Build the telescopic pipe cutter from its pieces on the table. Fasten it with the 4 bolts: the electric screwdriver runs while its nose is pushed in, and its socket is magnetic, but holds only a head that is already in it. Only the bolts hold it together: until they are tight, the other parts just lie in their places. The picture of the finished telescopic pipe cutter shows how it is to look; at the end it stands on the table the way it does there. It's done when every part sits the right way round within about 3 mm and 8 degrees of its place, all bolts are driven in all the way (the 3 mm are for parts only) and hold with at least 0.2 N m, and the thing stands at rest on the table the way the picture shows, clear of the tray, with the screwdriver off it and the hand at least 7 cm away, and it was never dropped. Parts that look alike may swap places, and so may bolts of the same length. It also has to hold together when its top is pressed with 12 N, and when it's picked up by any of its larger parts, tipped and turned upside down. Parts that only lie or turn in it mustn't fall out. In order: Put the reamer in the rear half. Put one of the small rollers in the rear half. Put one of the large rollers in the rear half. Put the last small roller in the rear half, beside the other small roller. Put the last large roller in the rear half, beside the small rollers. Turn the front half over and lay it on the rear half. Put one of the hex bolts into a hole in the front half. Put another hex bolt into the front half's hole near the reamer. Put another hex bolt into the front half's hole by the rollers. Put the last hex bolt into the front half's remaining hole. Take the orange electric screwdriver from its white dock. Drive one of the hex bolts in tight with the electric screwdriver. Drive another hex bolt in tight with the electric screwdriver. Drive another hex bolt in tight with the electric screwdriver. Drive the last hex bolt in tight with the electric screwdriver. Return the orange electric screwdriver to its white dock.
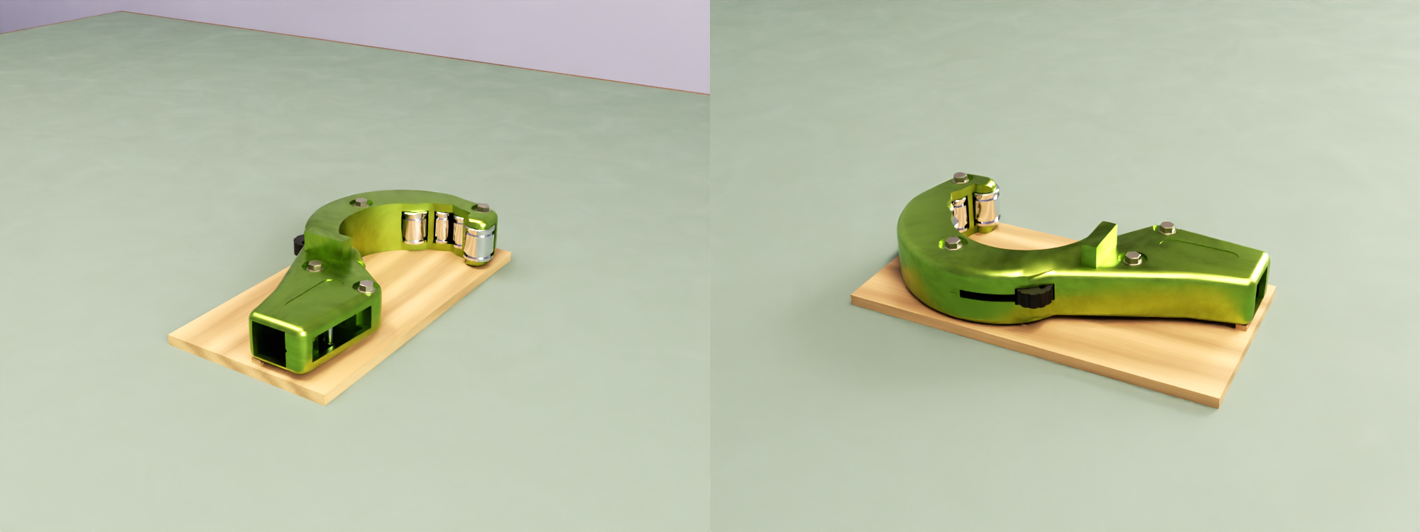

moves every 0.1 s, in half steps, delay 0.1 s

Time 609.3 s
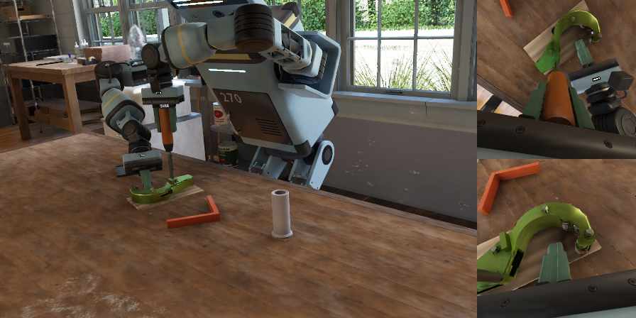C518 R425624573523564426405500470000e383552674 L442583588500600500404500528032e507514550

L500510498
L498510498
L498512498
hold
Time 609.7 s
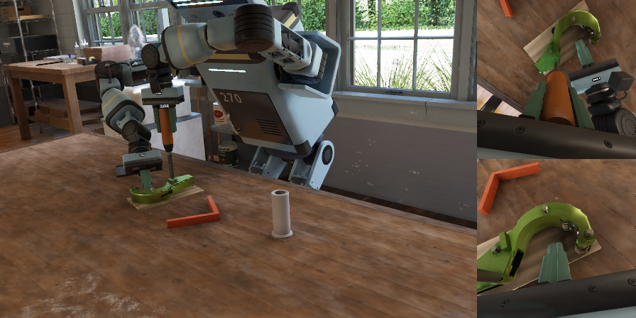C518 R425624573523564426405500470000e383552674 L442583588500600500404500528032e507514550

hold
hold
hold
hold
hold
L500512498
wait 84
L498510498
L500504498
L500492498
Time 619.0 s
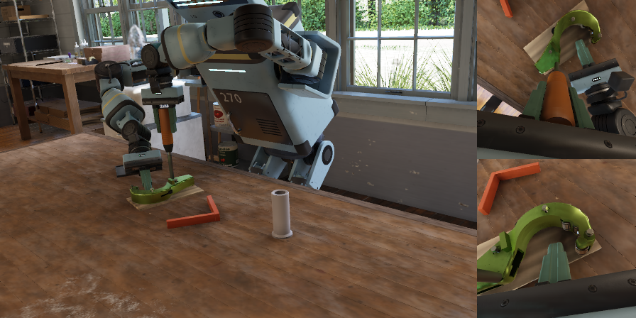C518 R425624573523564426405500470000e383552674 L442583588500600500404500528032e507514550

L500480496
L503466486
L508454475
L513474465
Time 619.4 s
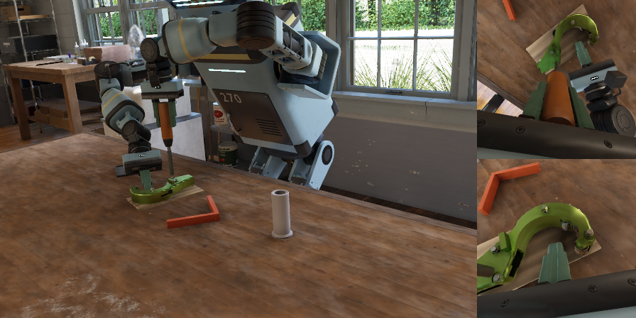C518 R425624573523564426405500470000e383552674 L443578586500600499404500528032e508512550

L517504459
L513516469
L505512486
L500506498
